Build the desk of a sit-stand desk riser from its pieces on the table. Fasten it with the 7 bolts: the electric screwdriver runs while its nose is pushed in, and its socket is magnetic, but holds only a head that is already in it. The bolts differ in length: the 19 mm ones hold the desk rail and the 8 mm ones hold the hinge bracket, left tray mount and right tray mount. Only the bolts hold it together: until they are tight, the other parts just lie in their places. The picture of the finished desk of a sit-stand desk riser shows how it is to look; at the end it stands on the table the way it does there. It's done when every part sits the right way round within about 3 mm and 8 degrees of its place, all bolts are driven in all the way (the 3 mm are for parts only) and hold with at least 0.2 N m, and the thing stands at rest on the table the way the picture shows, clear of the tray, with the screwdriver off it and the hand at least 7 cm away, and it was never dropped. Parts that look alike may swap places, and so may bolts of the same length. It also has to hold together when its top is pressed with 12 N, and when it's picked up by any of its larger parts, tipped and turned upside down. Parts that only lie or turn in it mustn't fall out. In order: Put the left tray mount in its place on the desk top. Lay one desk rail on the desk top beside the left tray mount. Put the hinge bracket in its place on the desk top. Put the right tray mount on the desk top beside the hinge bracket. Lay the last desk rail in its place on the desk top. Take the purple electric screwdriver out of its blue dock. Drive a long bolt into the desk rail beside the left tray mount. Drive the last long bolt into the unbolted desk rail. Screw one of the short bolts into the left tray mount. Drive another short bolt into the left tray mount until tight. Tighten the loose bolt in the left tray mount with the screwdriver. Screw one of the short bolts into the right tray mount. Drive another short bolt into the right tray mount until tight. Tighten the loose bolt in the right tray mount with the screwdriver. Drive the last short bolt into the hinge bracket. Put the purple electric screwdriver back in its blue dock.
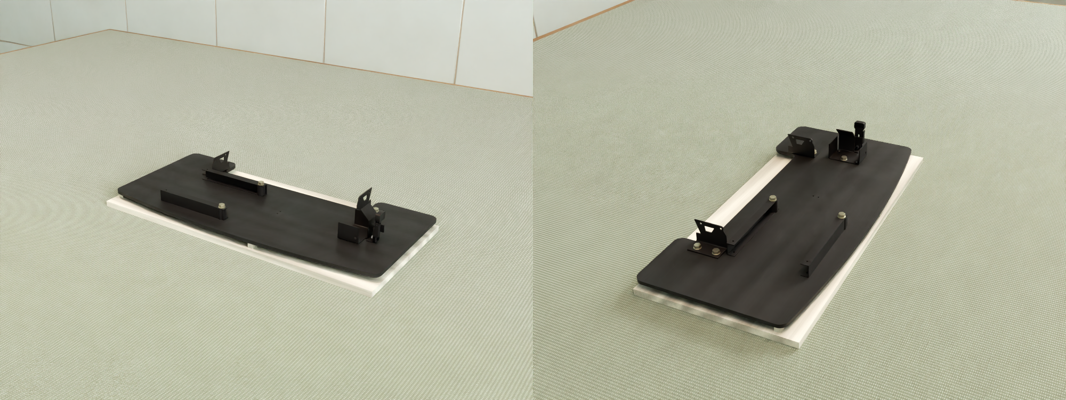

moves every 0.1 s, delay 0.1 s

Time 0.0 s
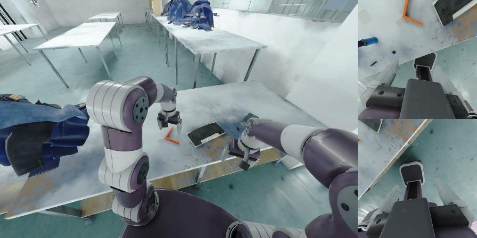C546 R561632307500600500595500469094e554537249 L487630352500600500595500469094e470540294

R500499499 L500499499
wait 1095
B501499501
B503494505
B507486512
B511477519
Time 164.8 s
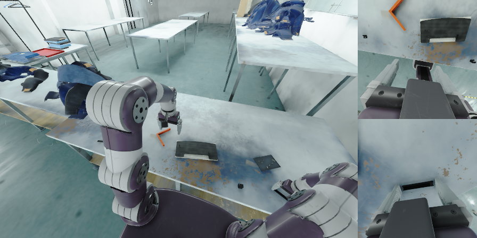C546 R652709291500600500567500426081e618593274 L487630352500600500595500469094e470540294

R499499499500500500490
R499499500500500500490
R499499500500500500490
hold
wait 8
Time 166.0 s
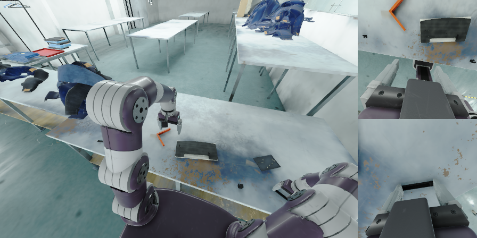C546 R652709291500600499567500426081e618593274 L487630352500600500595500469094e470540294

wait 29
R499495500 L500502501500500498494
R498487500 L503508504500501496500
R492481504501497501500 L508516509500501492486
R482481510502492503500 L513524514500502487500
R472485517503487504500 L517530519501503483485
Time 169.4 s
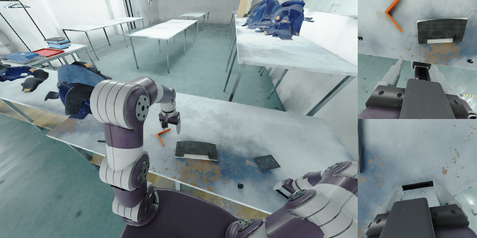C546 R650704293499600500569501428081e615587275 L490635355508600499594492468075e470542300

R462488524505483506500 L519534521501503481500
R456490528506480507500 L519534522502503480485
R452490529507478508500 L519534522502502480500
R451490529508478507500 L519534521502502480485
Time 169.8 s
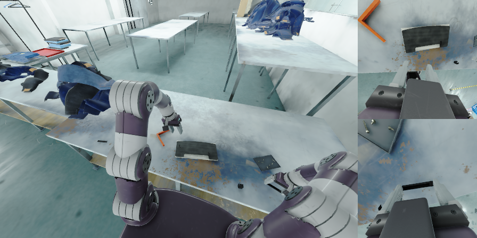C546 R634699302490599505585511448081e609582280 L498650364534594499587468464045e470551315

R452491528509479507500e485490515 L519533520503502480500
R452491528510479507500 L519532520503502481488
R452490529510478507500 L520532519503502482500
R453490529511479506500 L518529514503501486500
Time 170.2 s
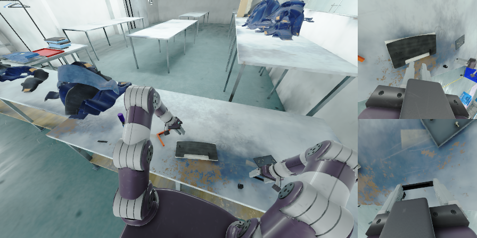C546 R614696315479597513595523479081e601579286 L507665372558582499574447460018e468566331

R453490528512479505500 L515522507502500492500
R452489528512479505500 L511513502
R452489529512480505500
R453490529513480505500 L501500499
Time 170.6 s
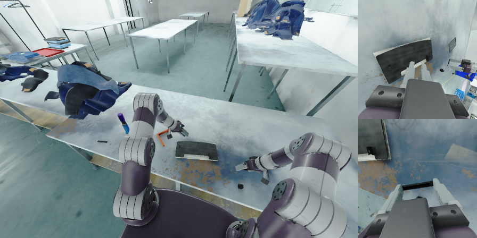C546 R595692327468593519594530513081e592577291 L513673375565576500569440458018e470573335

R453490529514480504500
R452489530515481504500
R452489530515481503500
R453489529516481503500
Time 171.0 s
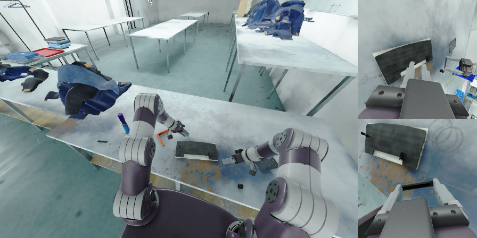C546 R575689340457587525585529544081e582578296 L513673375566575500569440458018e470573335

R453489529517482503500
R453489529517482502500
R453489529517483502500
R453489529518484502500
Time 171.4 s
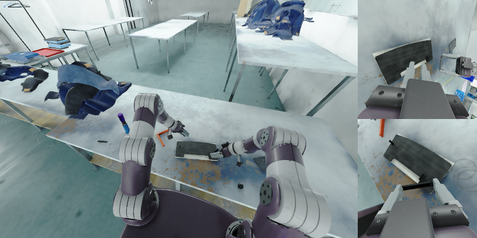C546 R555685352447579531568518571081e572580300 L513673375566575500569440458018e470573335

R454489529518484501500
R455489529519484501500e479510512
R454490529519485501500
R455490528519486500500
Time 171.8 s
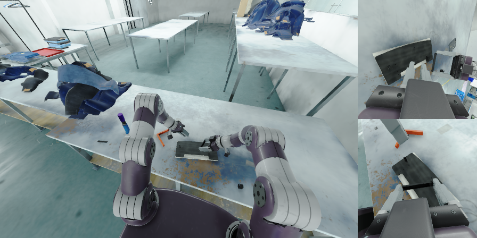C546 R538681363439571536552501586081e566584303 L513673375566575500569440458018e470573335

R457490527519487500500
R464490522517489500500
R473492516512493500500
R484494509508496500500
